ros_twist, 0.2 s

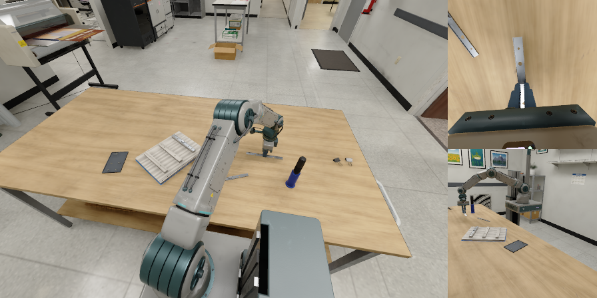R -167 -600 62, 0 0 -100, -2 -100 0, 7. Base. Head -80 47. Camera -63 71 784, 12 -67 -73, -98 -17 0

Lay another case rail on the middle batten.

twist: {linear: {x: 0.221, y: 0.028, z: 0.012}, angular: {x: 0.03, y: 0.01, z: -0.28}}
gripper: {position: 0.000}
cmd_vel: {linear: {x: 0.000, y: 0.000}, angular: {z: 0.00}}
head: {pan: 0.00, tilt: 0.00}
